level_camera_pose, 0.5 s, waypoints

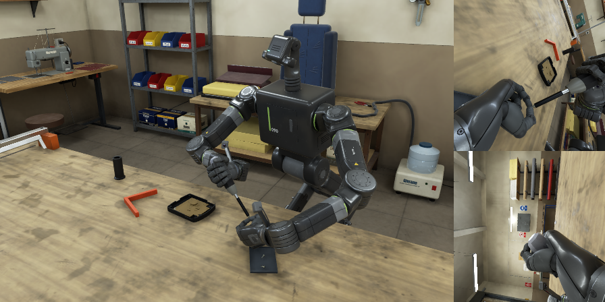R -15 476 1037, 26 -60 -76, -89 16 -43, 0, tips 35 65 103, 20 37 70, 6 35 70, -9 30 67, -21 29 65. L 64 665 1020, 9 12 99, 83 -56 0, 0, tips 19 -39 106, 20 -51 108, 6 -45 63, -10 -43 56, -22 -42 51. Base. Camera 734, -1 39 92, 100 2 0
R496619509526440424411516457000t500500500i500500500m500500500r500500500l500500500 L516666505509512599583444500000t500500500i500500500m500500500r500500500l500500500 B500500500

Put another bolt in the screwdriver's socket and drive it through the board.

R497619508526440424411516457000t498507496i501508485m500507486r499511483l498512482 Lt501493496i501505497m500501500
